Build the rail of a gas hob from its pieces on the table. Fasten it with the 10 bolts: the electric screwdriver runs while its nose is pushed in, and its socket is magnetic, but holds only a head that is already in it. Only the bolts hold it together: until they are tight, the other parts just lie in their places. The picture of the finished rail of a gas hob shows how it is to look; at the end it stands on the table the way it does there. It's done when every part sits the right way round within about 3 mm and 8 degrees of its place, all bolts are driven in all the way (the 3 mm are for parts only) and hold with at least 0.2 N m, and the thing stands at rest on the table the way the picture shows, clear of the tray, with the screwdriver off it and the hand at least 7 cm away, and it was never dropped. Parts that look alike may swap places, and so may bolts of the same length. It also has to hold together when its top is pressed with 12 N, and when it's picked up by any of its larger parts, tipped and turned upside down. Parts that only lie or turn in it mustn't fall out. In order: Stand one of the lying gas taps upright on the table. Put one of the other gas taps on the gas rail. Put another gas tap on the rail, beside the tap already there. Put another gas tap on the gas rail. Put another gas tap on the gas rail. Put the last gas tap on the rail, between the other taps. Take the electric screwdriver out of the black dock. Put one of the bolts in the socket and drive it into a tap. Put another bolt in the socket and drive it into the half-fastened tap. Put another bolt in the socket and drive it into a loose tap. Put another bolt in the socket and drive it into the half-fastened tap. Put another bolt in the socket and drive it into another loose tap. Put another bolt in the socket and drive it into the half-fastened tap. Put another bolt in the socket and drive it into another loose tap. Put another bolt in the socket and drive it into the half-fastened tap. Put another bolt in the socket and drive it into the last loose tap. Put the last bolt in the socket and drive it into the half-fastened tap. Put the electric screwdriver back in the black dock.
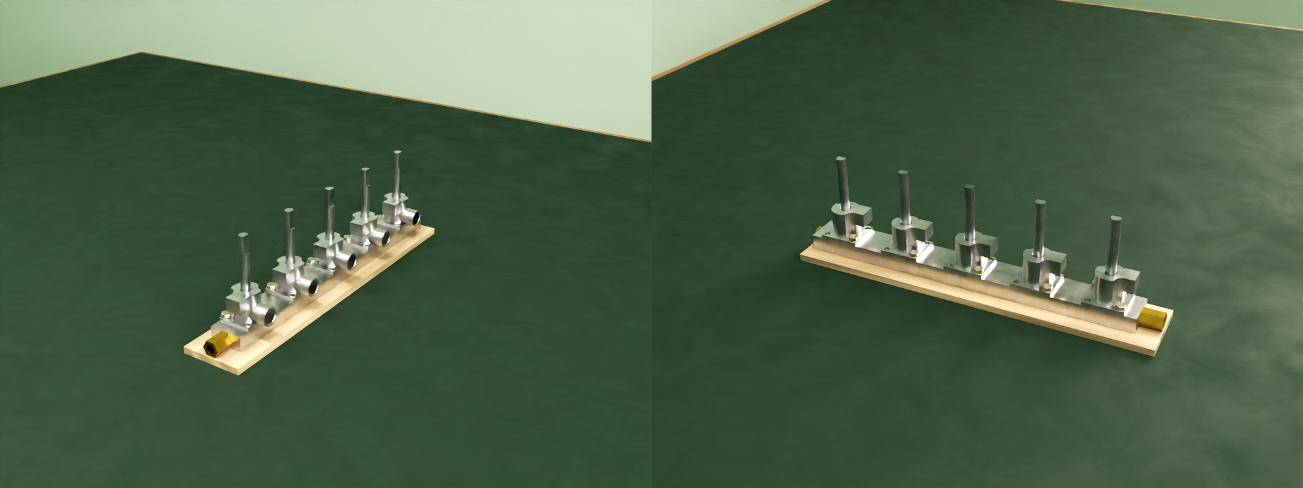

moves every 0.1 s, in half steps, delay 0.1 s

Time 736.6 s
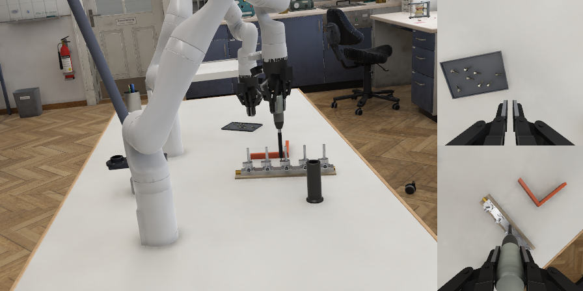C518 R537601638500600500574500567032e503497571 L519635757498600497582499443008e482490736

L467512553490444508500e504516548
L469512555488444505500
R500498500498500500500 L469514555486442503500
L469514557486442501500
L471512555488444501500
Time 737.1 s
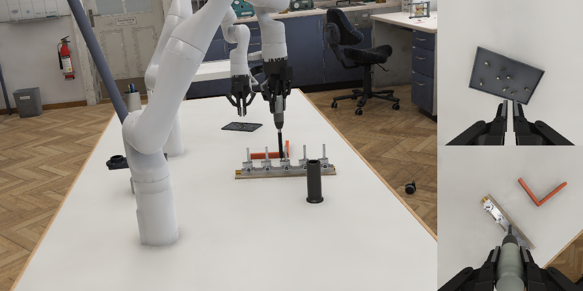C518 R537601638500600499574500567032e504497571 L510638771499599484600499492008e482494750

L472510551488448499500
L474508545488452497500
L476510537490460498500
L485508527494470498500
L489508518496480500500
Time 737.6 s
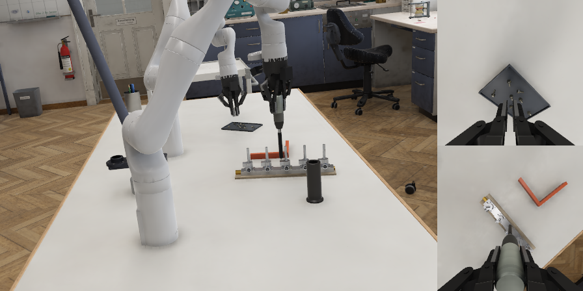C518 R537601638500600500574500567032e504497571 L504641782508597476595500532008e479498761

L493502512498488500500
hold
L500500502
hold
hold
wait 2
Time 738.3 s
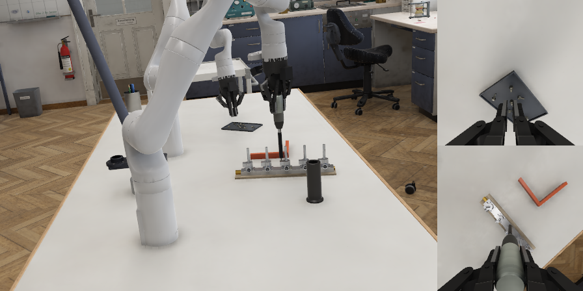C518 R537601638500600500574500567032e504497571 L503641784510597476593500537008e478499762

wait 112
R500500500 L500502500
R502502498 L500508500
R504506496 L502518500500498498500
R504508496 L504530496500496498500
R502508500 L504536496500496500500
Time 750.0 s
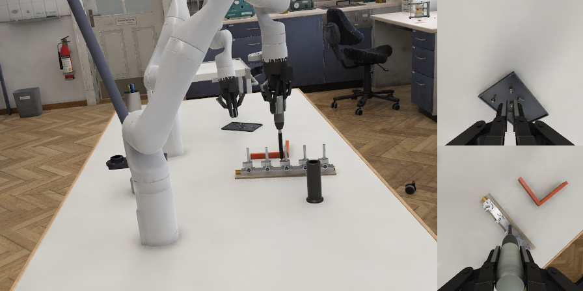C518 R537602638500600500574500567032e504497571 L504644784511597476593499538008e479501764

R500508500 L502530494
R498508500 L502520498500498500500
R498506500 L502512500
R500504500 L500508500500498500492
R500502500
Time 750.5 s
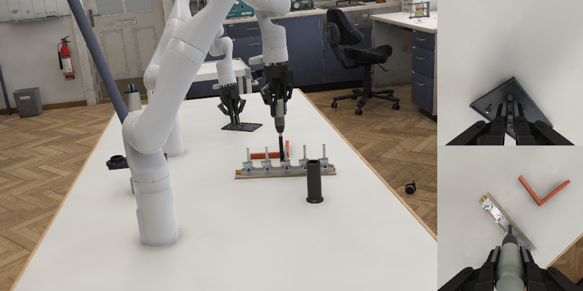C518 R537605638500600500574500567032e505498572 L504650783511596476592500540008e481504767

R500502500
hold
R500502500
R500502500
R500502500
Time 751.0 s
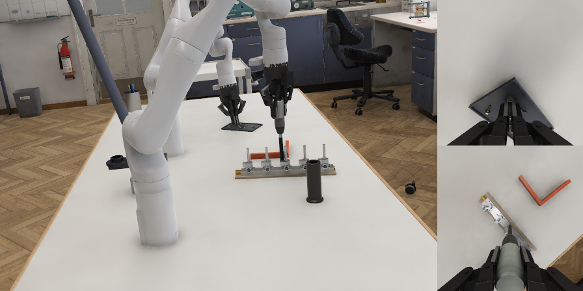C518 R537605638500600499574500567032e505498572 L504650783511596476592500540003e481504767

R500502500
R500502500 L500496502
L500488502
L500476500
L500462500
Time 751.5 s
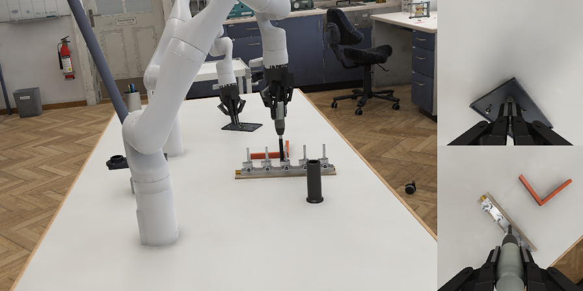C518 R537606638500600499574500567032e505498572 L504648783511596476592500540003e480502766

L500458500
L502464500
L500478498
hold
hold
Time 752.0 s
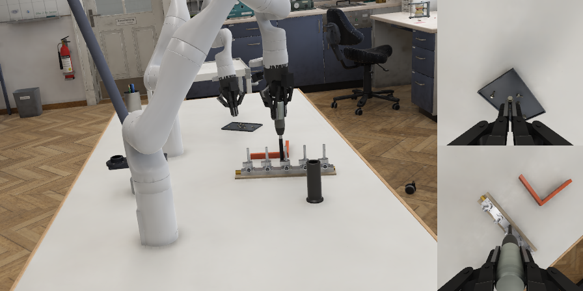C518 R537606638500600499574500567032e505498572 L504640783511597476592500540003e478498761

hold
hold
Le519502489
hold
hold
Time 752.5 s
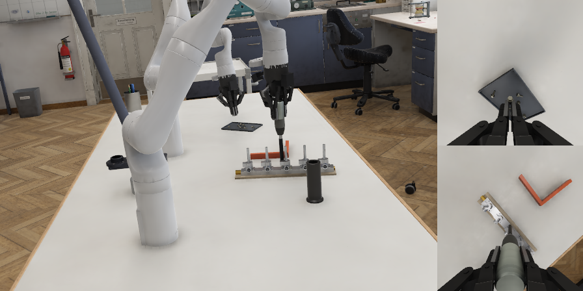C518 R537606638500600499574500567032e505498572 L504640783511596476592500540003e480498759

hold
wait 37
R500500500
R500506500
R500512500
R500512500
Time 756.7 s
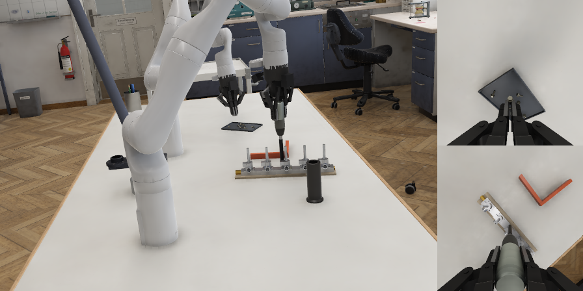C518 R537607638500600499574500567032e505498572 L504640783511596476592500540003e480498759

R500512500
R500512500
R500512500
hold
hold
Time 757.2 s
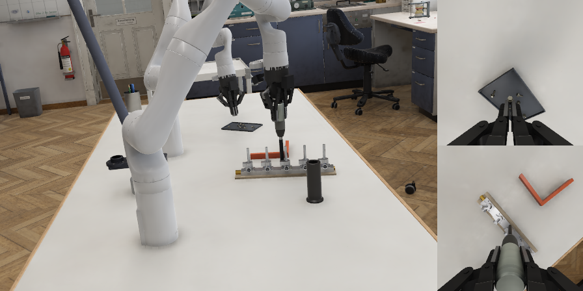C518 R537608638500600499574501567032e506499573 L504640783511596476592500540003e480498759

R500512498
hold
R500512500
R500512500
hold
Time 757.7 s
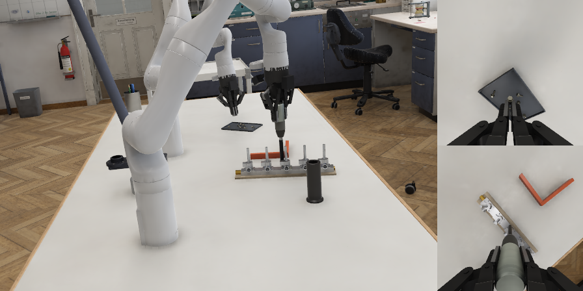C518 R537608638500600499574501567032e506499573 L504640783511596476592500540003e480498759

R500512498
hold
R500512498
hold
hold
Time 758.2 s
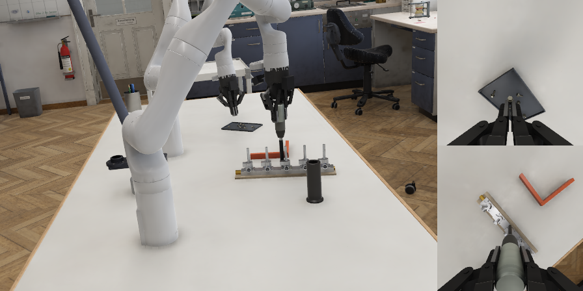C518 R537608638500600499574501567032e506499573 L504640783511596476592500540003e480498759

R500512500
hold
hold
hold
hold
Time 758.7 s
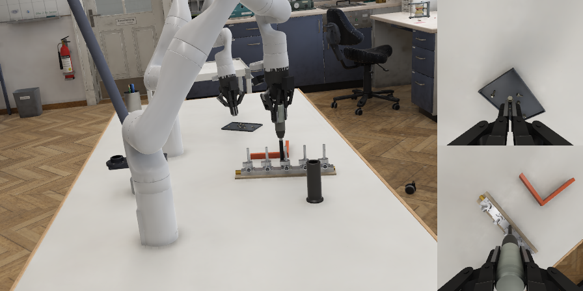C518 R537609638500600499574501567032e506499573 L504640783511596476592500540003e480498759

R500512498
hold
hold
hold
R500512500
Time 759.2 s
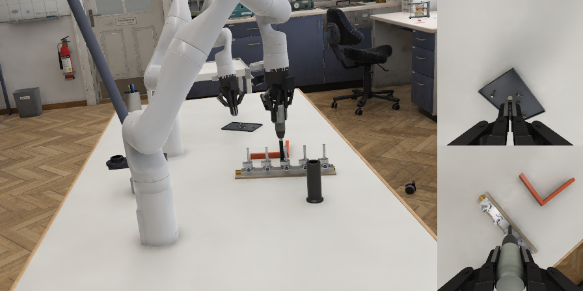C518 R537609638500600499574501567032e506499573 L504640783511596476592500540003e480498759

hold
hold
hold
R500512498
hold
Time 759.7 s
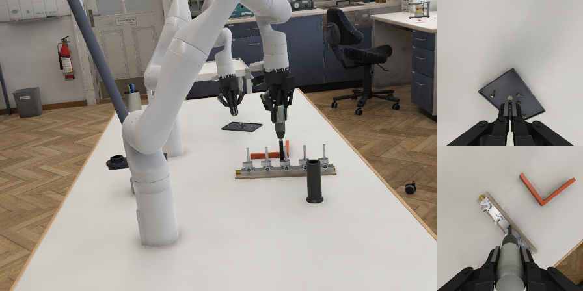C518 R537609638500600499574501567032e506499573 L504640783511596476592500540003e480498759

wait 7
R500514500
hold
hold
hold
Re494496502
hold
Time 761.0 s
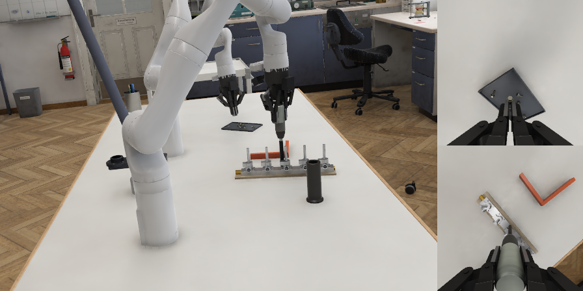C518 R537609638500600499574501567032e506499573 L504640783511596476592500540003e480498759

hold
hold
hold
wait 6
R500502498
R500482498
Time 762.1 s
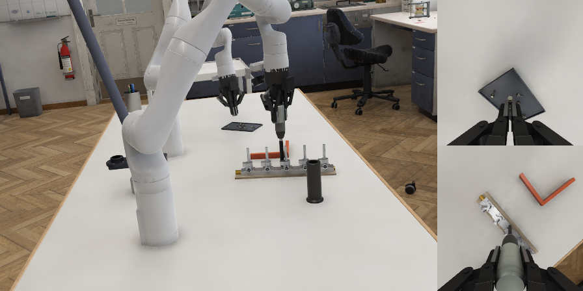C518 R537609638500600499574501567032e505499574 L504640783511596476592500540003e480498759

R500476498
R498484500
hold
hold
hold
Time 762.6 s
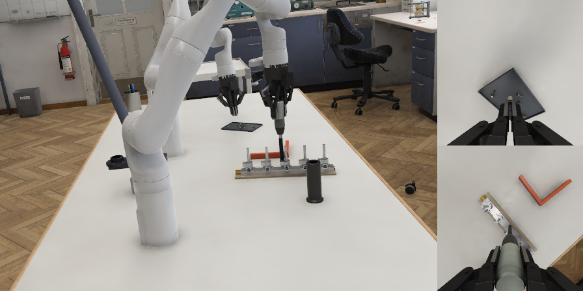C518 R537606638500600499574500567032e504498573 L504640783511596476592500540003e480498759

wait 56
L502500496500504500500
L504498492502510500500
L509498482504518500500
L513496475506524502500
L518496465508534502500
L522494457510544502500
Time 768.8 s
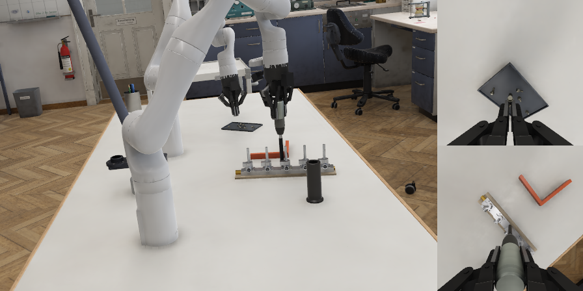C518 R537606638500600499574500567032e504498573 L506639779507597478597499526003e482497755

L524494449512550501500
L529494445514554501500
L531494443514556501500
L533492443512558499500
L531492443512558497500
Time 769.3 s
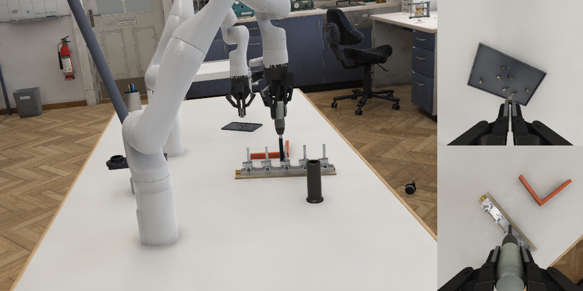C518 R537606638500600499574500567032e504498573 L514638764497599489596499472003e486493741

L529494441512556495500
L529496443512556493500
L529496445510558492500
L531494443510558490500
L531496439508556490500
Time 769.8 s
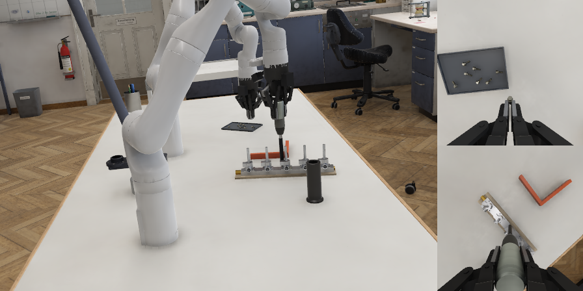C518 R537606638500600499574500567032e504498573 L522637750500600499572499431003e485489730

L531494441507556488500
L535492442507558488500
R502494500 L533490441505558488500
R502490500 L533490441505556488500
R502480500 L529492441501556486500
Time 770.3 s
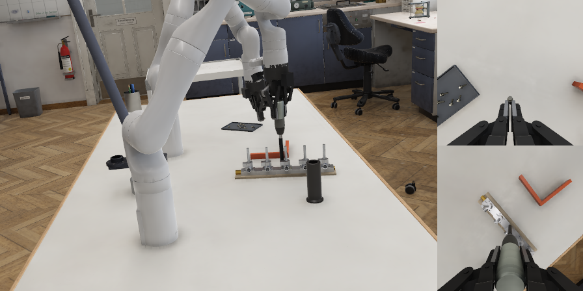C518 R537605638500600499574500567032e504498572 L530635735511599503528500404003e482487725

R500470500 L529492439501556486500
R502454500 L529490443499556486500
R502444498 L533488443497558486500
R502432498502500500500 L533490443495558488500
R502426498 L531494441495556488500
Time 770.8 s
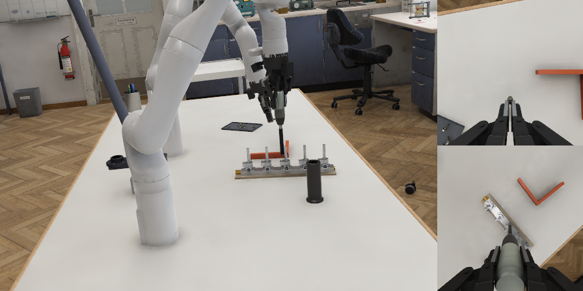C518 R538593638500600500574500567032e501495570 L539632718523597493470500405003e480487730

R510430502506502500500 L531496441493556488500
R516444507510502500500 L533496439492556490500
R522462511516502499500 L533494441490558490500
R523474515522502499500 L531494443488558491500
R531492515526502499500 L531494445488556491500
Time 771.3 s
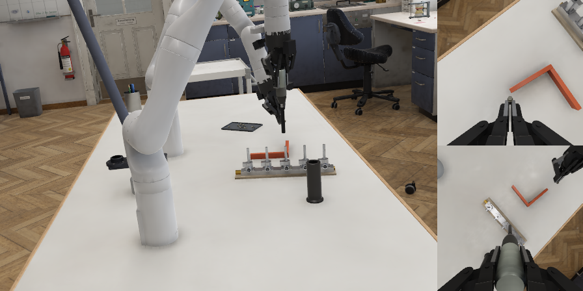C518 R541580640501600510575493566032e499492565 L546630703525594476429501429003e484494746

R539504518530502497500 L533494441486556493500
R541510522534500498500 L533496439486558495500
R541512522534500496500 L533496437486558495500
R539516520532500498500 L527496441486554497500
R531520523528498497500 L523494447488548499500
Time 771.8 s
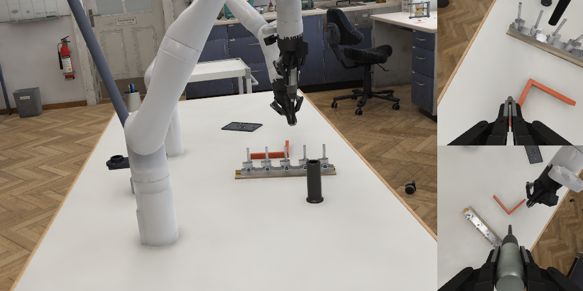C518 R551582645503593536575474561032e502493553 L555628688512589456403500474003e498511763

R527522521522498497500 L518494457490542500500
R519522521516498497500 L516496463492534500500
R513520517510500498500 L511498474494524500500
R507518514506500498500 L507500482496516502500
R503512512 L504500492
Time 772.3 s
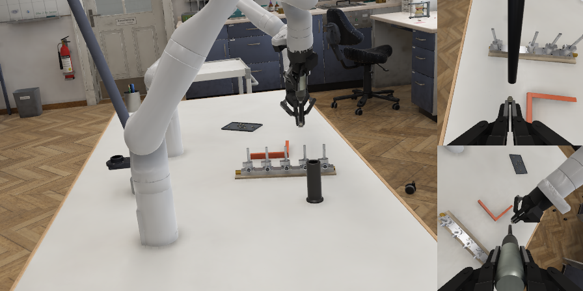C518 R557588650504586550573463557032e508496550 L559627678497585448400500506003e509523765

R502508508502500500500
R502504504 L500500500500500500500
hold
hold
hold
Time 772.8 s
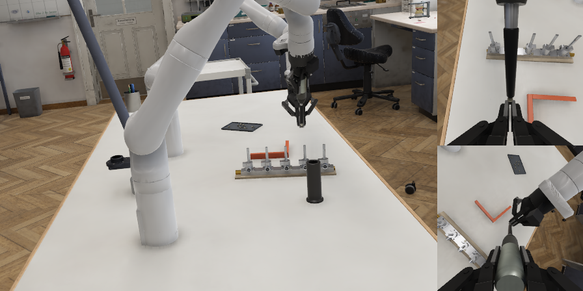C518 R557589652504586551573463557032e509497550 L559627678496585448400500508003e509524765

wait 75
R500500500
R500502502
R502504502
R502506504
R502504504
R500504504
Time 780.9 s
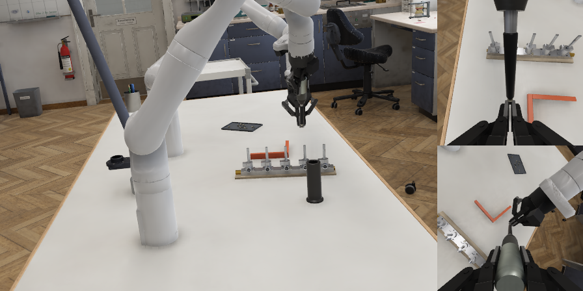C518 R557591652504586551573463557032e510498551 L559627678496585448400500508003e509524765

R500502502
R500502502
R498500502
R496502500
R498502498
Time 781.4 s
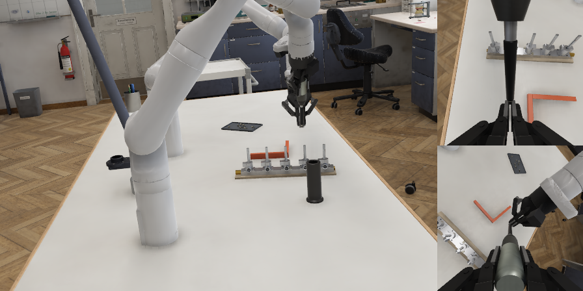C518 R557591653504586551573463557032e510498551 L559627678496585448400500508003e509524765

R502502498
R504500498
R504500502
R502498504
R498500504
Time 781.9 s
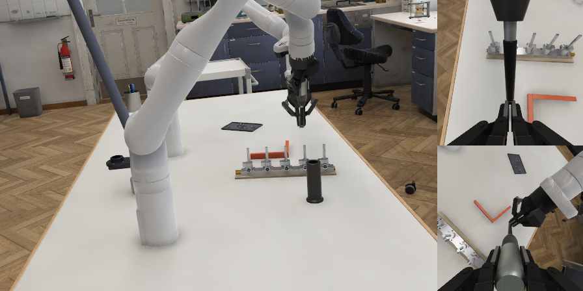C518 R558591653504586551573463557032e511498552 L559627678496585448400500507003e509524765

R494500502
R498502500
hold
hold
hold
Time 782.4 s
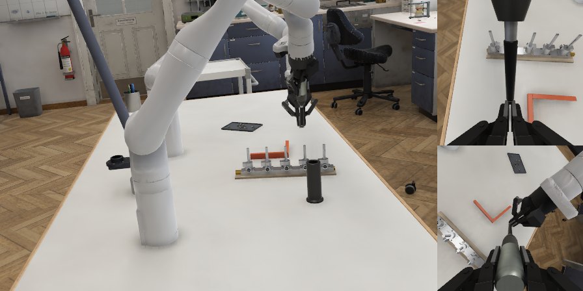C518 R557592653504586551573463557032e510498551 L559627678496585448400500507003e509524765

hold
hold
Re510506492
hold
hold
hold
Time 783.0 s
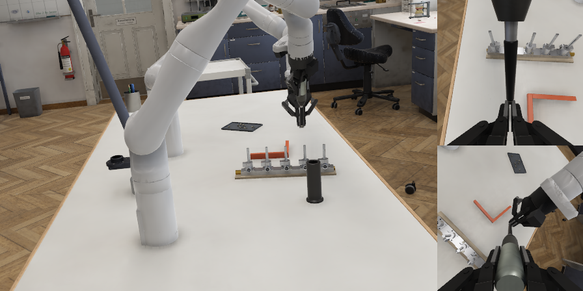C518 R557592653504586551573463557032e511499550 L559627678496585448400500508003e509524765

hold
hold
hold
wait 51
R500504502
R500506504
